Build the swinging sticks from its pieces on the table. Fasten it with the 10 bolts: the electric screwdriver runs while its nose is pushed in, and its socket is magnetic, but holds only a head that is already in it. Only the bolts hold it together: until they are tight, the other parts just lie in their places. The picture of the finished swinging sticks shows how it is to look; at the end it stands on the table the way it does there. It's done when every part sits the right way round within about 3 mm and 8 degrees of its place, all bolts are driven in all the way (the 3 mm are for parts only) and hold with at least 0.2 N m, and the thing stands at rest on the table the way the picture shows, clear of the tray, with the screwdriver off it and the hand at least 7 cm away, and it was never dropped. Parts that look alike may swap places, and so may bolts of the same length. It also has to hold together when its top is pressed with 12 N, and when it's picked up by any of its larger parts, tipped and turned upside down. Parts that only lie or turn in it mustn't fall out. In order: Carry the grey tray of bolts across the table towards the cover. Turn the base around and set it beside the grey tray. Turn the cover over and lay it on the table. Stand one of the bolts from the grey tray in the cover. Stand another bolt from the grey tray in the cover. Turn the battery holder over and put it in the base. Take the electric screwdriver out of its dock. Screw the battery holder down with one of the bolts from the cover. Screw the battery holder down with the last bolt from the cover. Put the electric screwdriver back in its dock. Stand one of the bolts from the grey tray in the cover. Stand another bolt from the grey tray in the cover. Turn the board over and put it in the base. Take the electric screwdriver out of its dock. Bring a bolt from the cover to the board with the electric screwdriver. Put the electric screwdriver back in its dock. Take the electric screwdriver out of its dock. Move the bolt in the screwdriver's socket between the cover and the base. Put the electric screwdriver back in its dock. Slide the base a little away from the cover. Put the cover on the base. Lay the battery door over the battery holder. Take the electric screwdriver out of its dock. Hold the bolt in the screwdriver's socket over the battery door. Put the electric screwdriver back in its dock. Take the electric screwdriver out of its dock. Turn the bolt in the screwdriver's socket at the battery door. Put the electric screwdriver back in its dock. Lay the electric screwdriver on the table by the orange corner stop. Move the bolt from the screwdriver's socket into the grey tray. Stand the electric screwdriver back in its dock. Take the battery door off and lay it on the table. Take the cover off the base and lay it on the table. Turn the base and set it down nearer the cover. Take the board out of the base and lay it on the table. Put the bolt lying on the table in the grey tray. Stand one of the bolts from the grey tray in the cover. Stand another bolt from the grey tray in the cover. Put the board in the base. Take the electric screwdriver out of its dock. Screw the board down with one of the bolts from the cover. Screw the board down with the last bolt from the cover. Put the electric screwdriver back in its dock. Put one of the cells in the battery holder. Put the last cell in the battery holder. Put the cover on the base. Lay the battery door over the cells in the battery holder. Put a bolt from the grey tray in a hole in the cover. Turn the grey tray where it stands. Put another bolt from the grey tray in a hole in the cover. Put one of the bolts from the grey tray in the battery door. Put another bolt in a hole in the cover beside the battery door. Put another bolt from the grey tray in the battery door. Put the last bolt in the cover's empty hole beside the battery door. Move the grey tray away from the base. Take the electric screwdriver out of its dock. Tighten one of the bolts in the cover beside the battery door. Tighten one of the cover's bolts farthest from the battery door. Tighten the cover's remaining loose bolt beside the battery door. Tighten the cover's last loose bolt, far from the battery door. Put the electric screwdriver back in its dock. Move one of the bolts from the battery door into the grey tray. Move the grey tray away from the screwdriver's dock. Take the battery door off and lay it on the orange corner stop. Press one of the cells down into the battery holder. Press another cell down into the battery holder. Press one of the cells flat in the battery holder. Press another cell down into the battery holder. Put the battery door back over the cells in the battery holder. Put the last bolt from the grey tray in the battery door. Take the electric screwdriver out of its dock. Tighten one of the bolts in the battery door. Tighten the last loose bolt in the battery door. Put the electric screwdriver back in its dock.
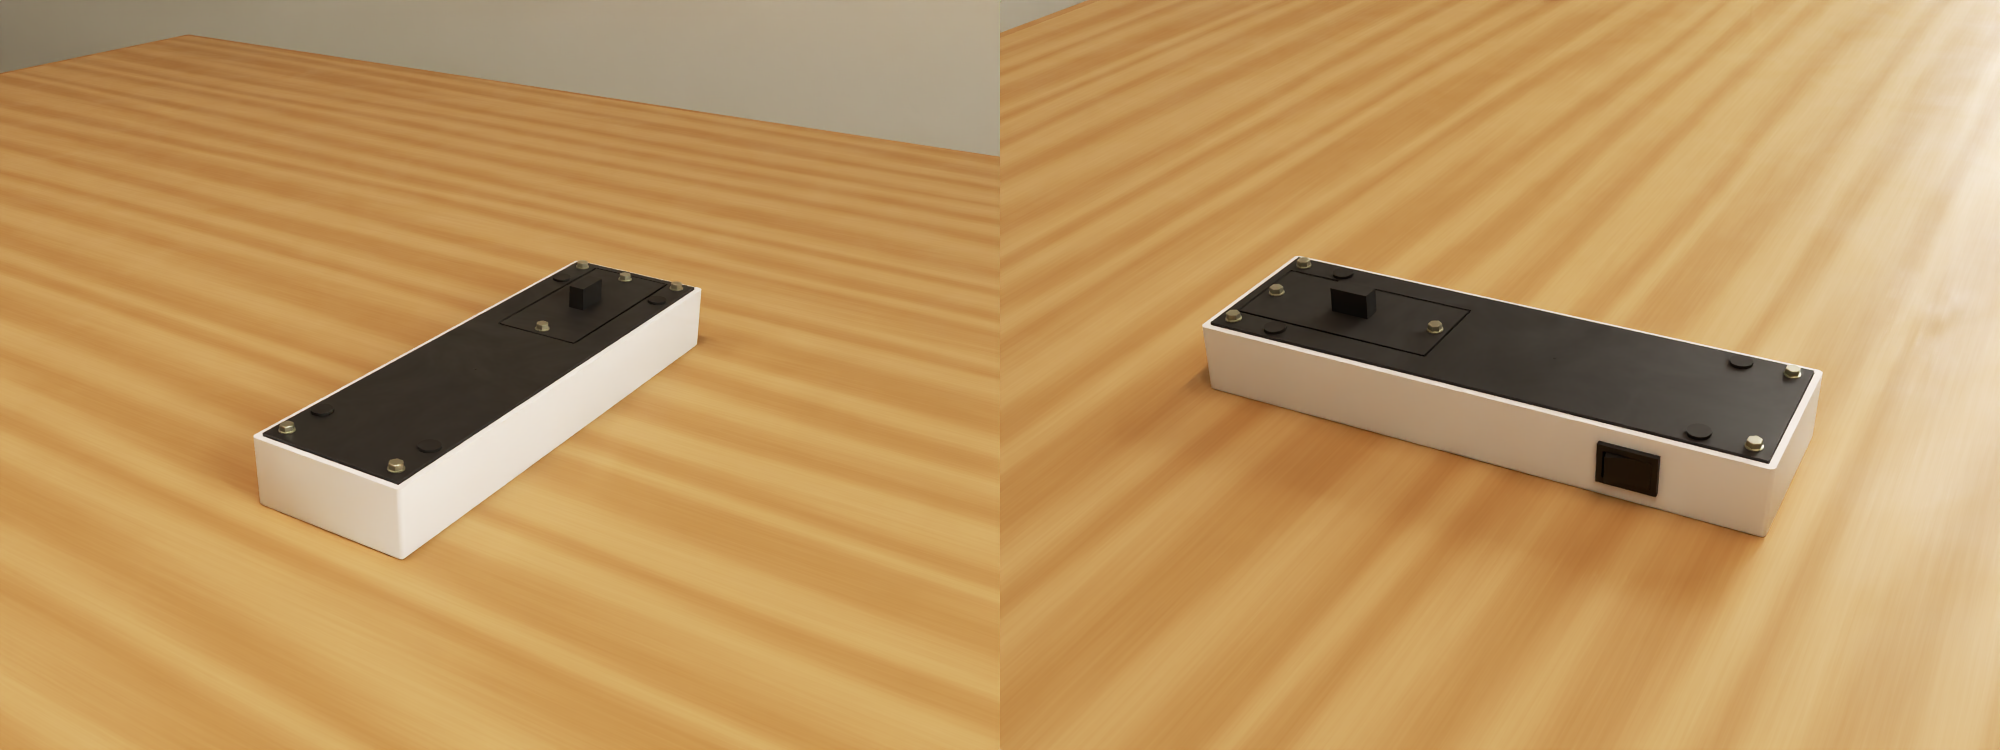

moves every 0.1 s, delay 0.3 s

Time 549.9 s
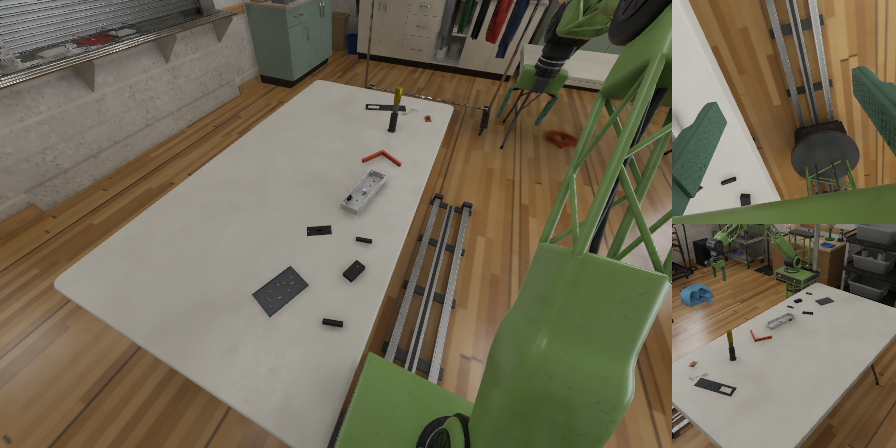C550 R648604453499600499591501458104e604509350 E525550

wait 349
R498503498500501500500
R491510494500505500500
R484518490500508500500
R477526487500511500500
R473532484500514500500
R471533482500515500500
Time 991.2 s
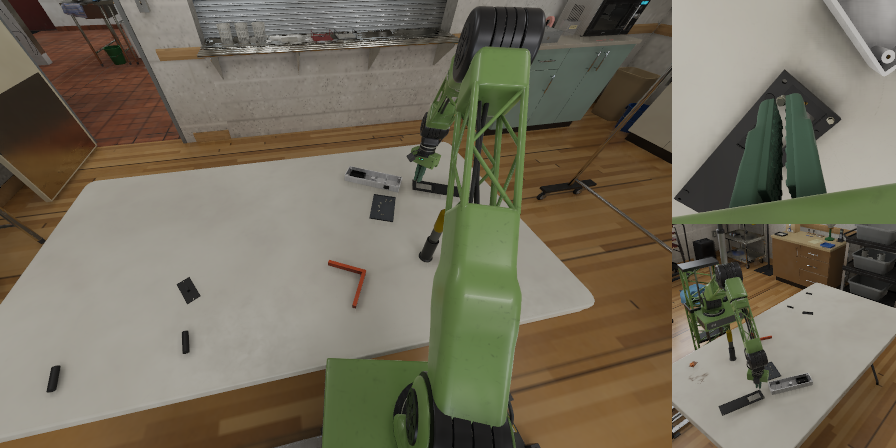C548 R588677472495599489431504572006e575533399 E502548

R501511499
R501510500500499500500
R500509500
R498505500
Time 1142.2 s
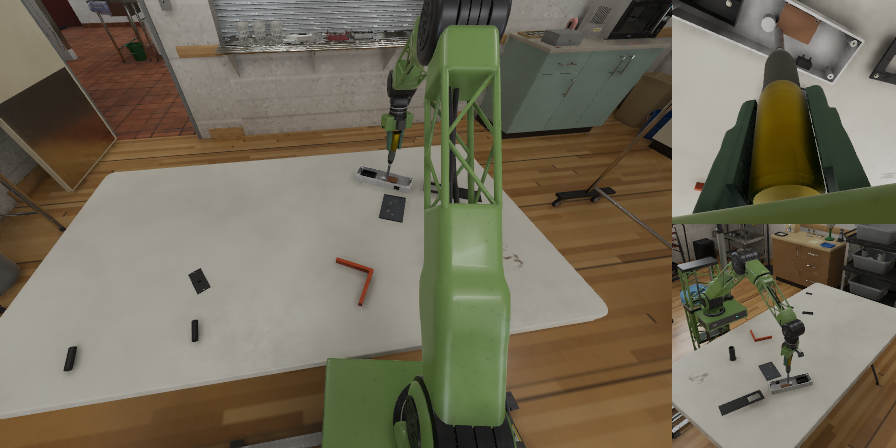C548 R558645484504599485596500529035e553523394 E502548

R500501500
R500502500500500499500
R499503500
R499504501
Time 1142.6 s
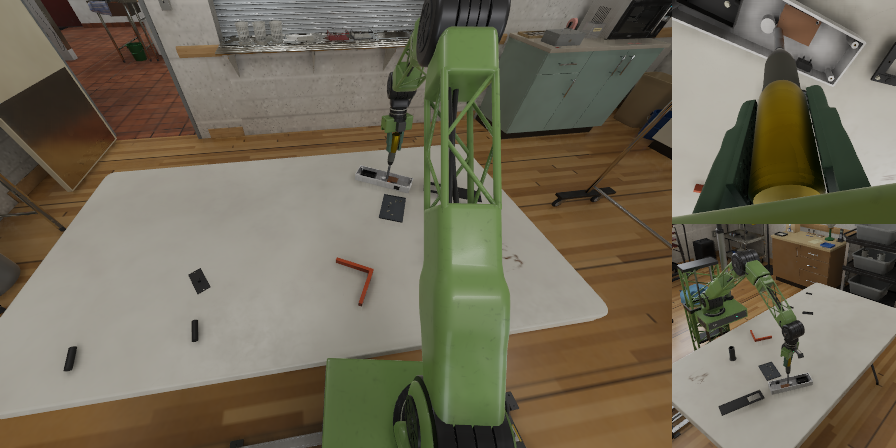C548 R558646484504599485596501529035e553523394 E502548

R499504501
R499504500
hold
R501504500
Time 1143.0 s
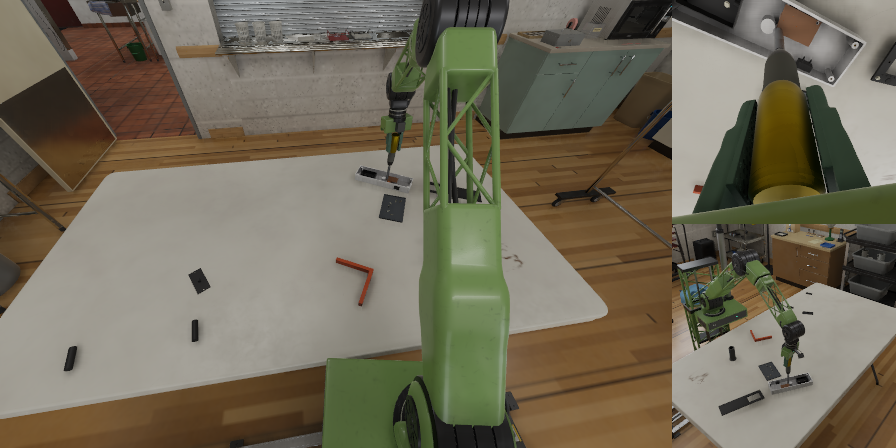C548 R558647484505599485596500529035e553524395 E502548

hold
R501503500
hold
hold
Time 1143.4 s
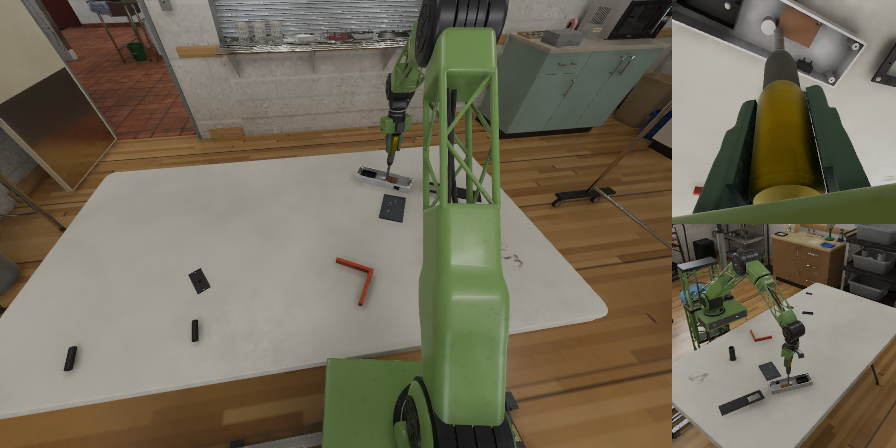C548 R558647485505599485596500529035e553524395 E502548

R501503500
hold
R501503500
R501504500
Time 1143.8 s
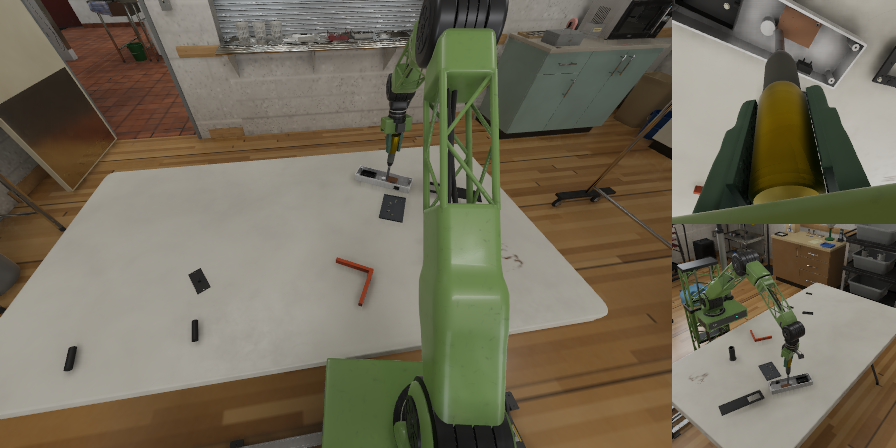C548 R558647484504599484596500529035e553524395 E502548

hold
hold
R501504500
R500504500
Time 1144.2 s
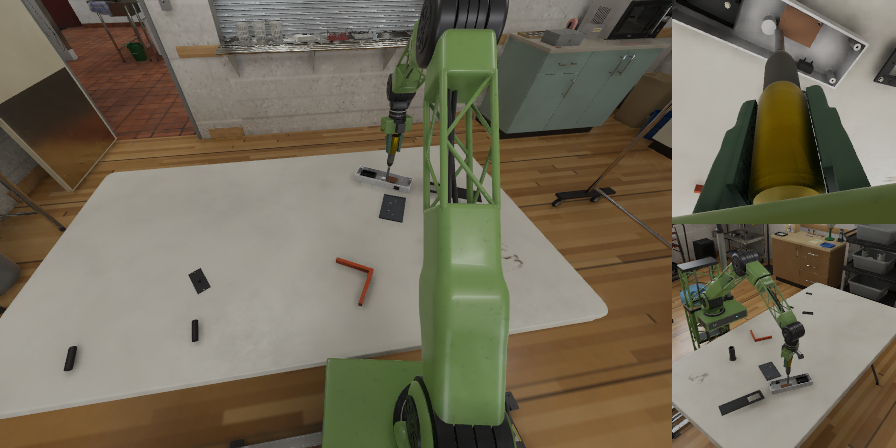C548 R558648484503599484596502529035e553524395 E502548

hold
hold
hold
hold
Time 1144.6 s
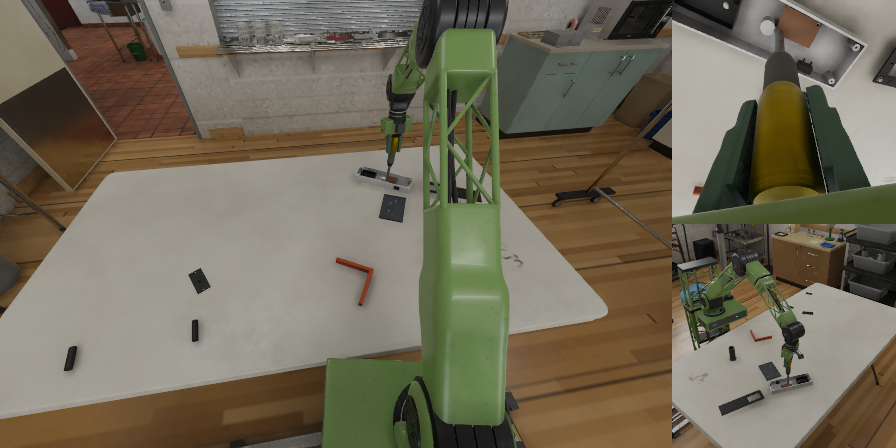C548 R558648484504599484596501529035e553525395 E502548

hold
R500504500
hold
R501504500
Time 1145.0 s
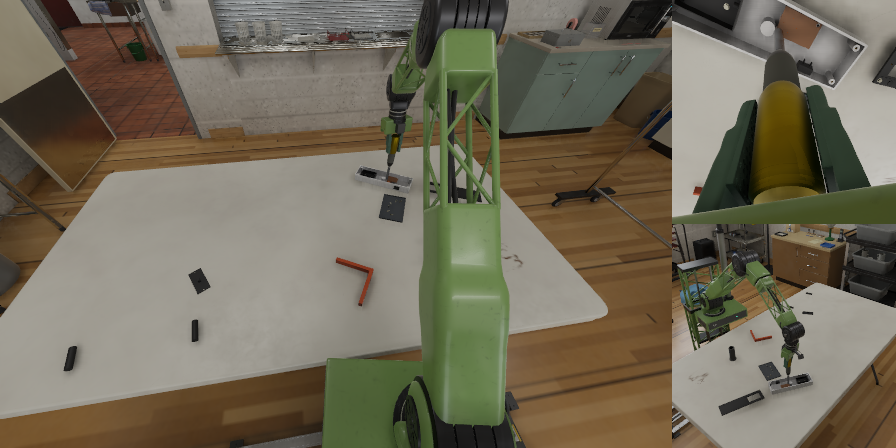C548 R558648484505599484596500529035e553524395 E502548

R500505500
R500504500
hold
R502505500
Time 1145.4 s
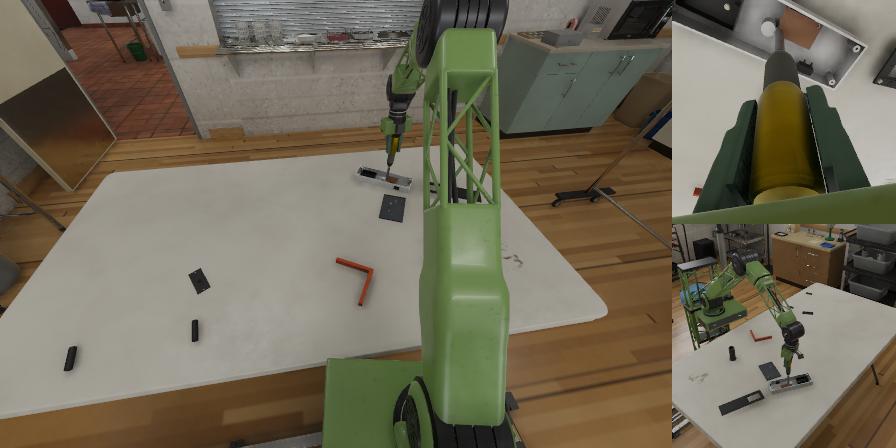C548 R558648484505599485596500529035e553524395 E502548

hold
hold
R501505500
hold
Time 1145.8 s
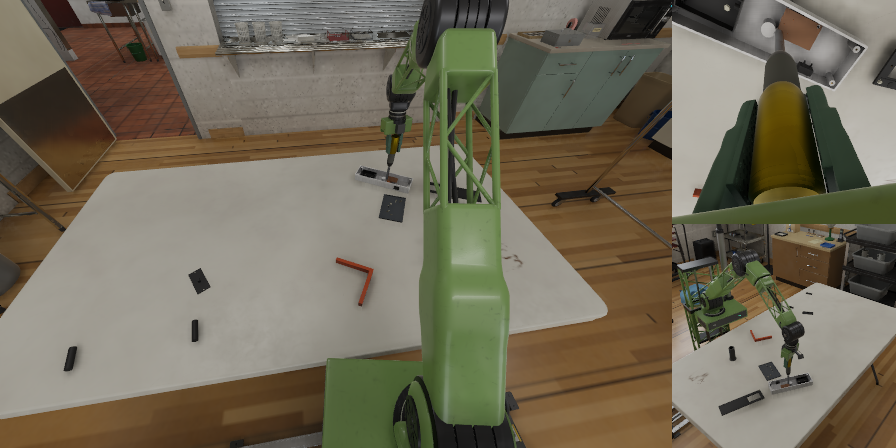C548 R558648485504599485596500529034e553524395 E502548

hold
hold
hold
hold
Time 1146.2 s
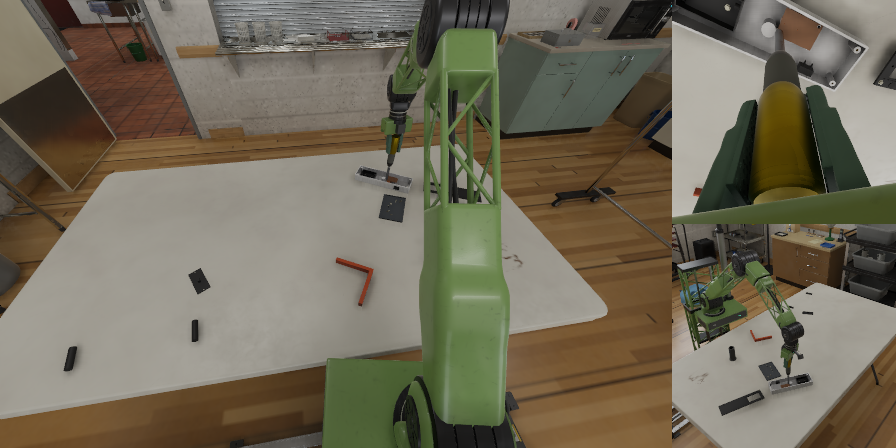C548 R558648485504599485596501529035e553524395 E502548

hold
hold
R499505501
hold
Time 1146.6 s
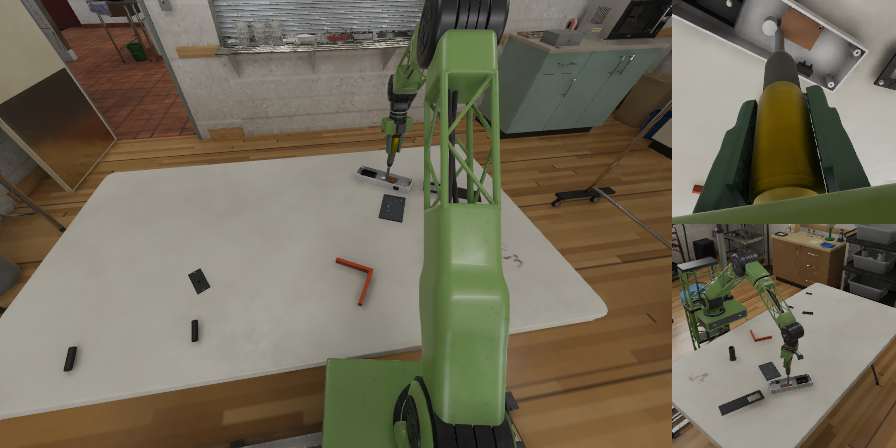C548 R558648484502599485595503530035e554525395 E502548

hold
hold
hold
hold
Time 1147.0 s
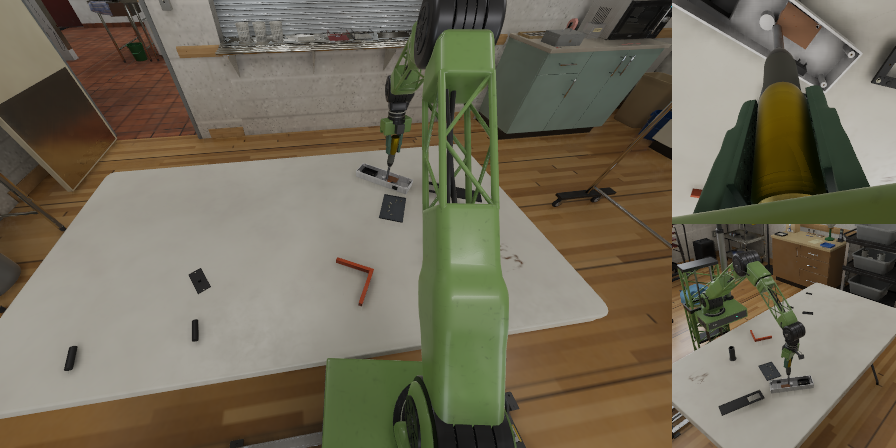C548 R558649484507599484595498530034e552525396 E502548

hold
hold
R501505499
R501506499
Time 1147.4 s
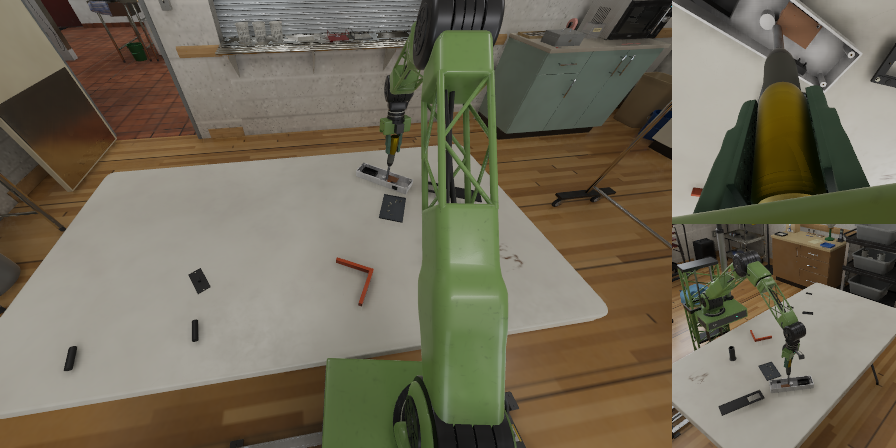C548 R558648485506598484596499530034e552525396 E502548

R500506499
hold
hold
R501506499
hold
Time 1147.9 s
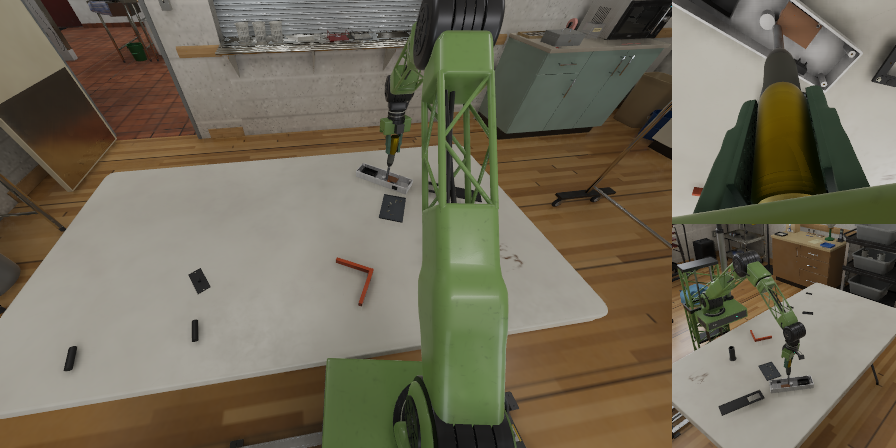C548 R558649485506598484596499529034e552525396 E502548

hold
hold
hold
hold
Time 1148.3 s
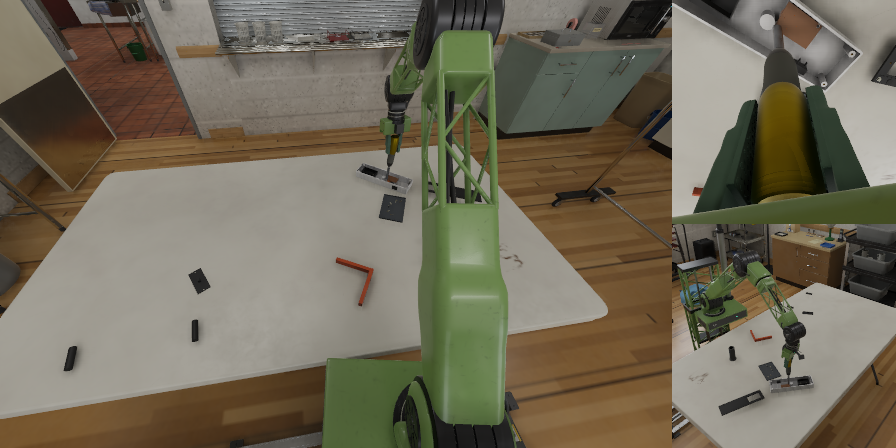C548 R558649484506598484596499529034e552525396 E502548

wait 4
R501502499
R501497499
R503496499502500503500
R505500498503500505500
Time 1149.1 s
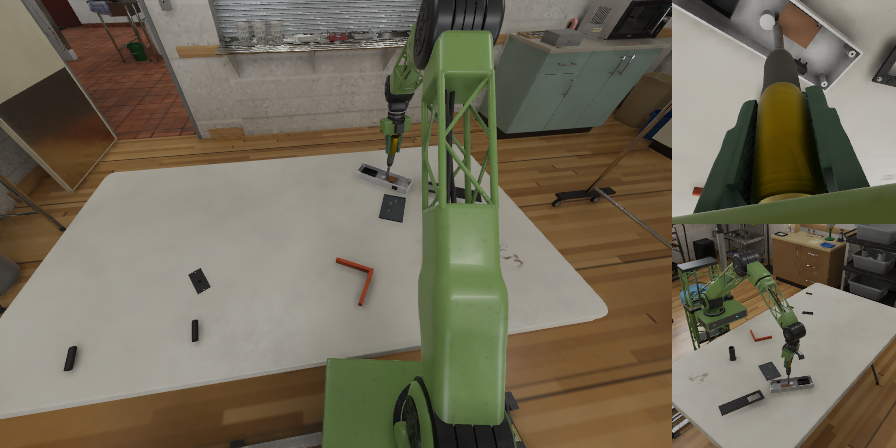C548 R558648484506598484596499529034e552525396 E502548

R507503498503500505500
R507503497503499504500
R507504496502500505500
R508504495502501507500
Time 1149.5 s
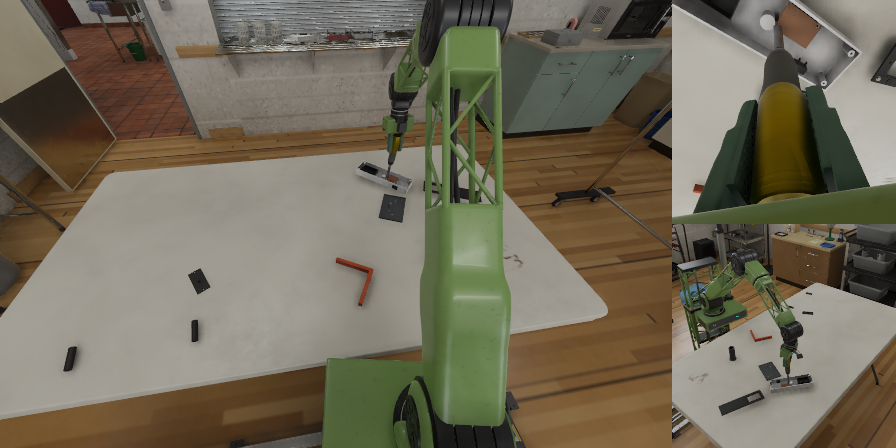C548 R559647484502599486595502530034e554523394 E502548

R510504495502501507500
R510503495502500506500
R510504495502500506500
R509504497503500507500
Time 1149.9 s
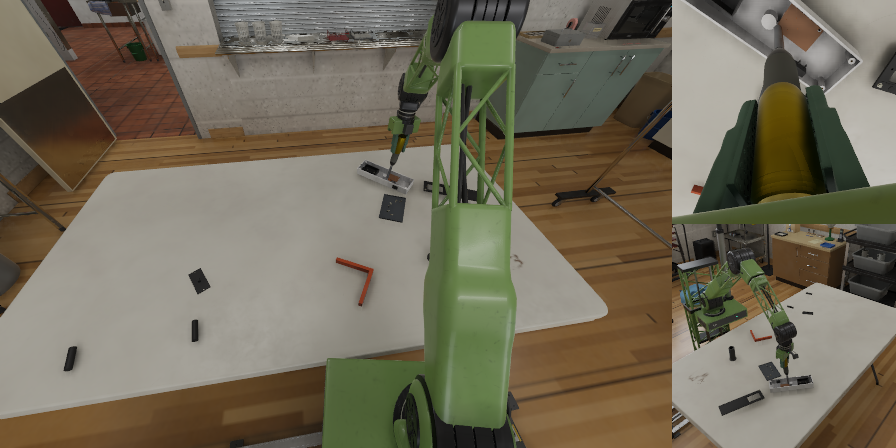C548 R562647483494599490595508531034e558521392 E502548

R510504497504501506500
R509505495503501506500
R507506493501500508500
R508509495500500508500
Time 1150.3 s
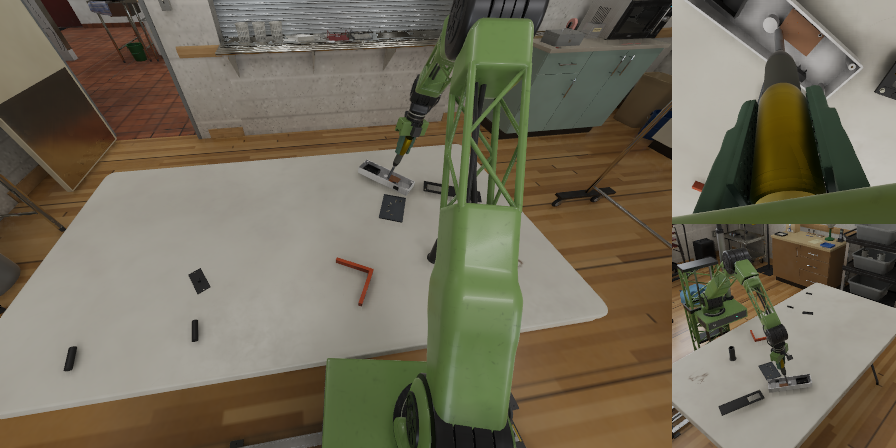C548 R567647482484599495594517531034e565520390 E502548

R508510496501501509500
R508510494501501508500
R508508494501500507500
R508508494502500508500
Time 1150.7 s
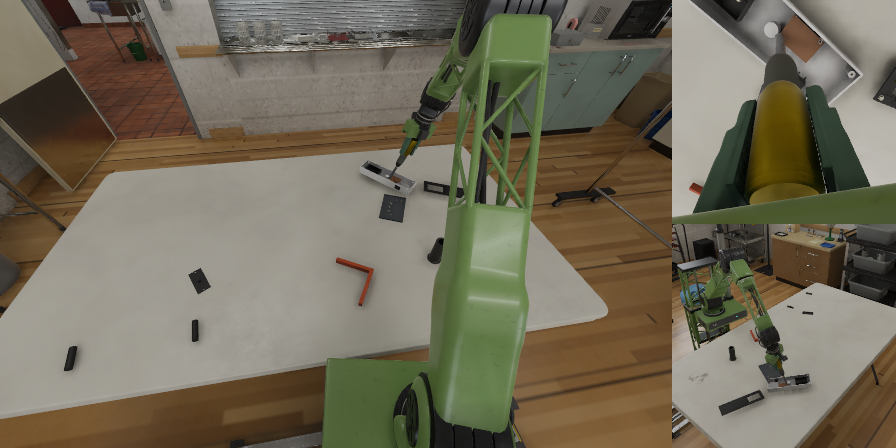C548 R570648480475597500591523533034e570518388 E502548

R509508494500500509500
R509509495500500509500
R507506494499501507500
R507503496500502504500
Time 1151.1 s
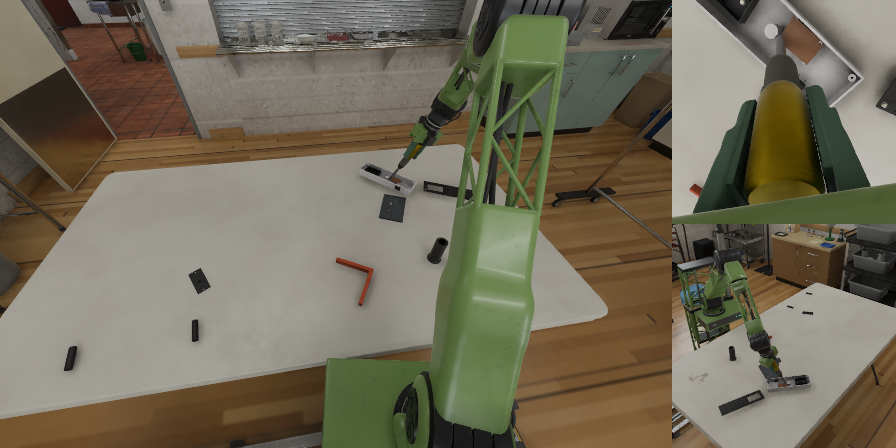C548 R573650479464593505588532535034e576518387 E502548

R502498497498501501500
R497490501498500496500
R489481504496500490500
R484472506494501486500
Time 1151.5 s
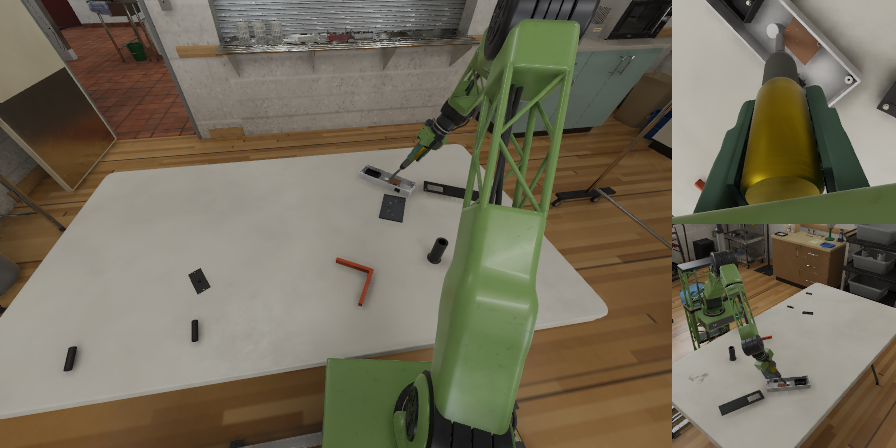C548 R576651477456590506585539534034e582520387 E502548

R492475504492506486500
R506484498491514489500
R518492494492521493500
R522497493492525495500
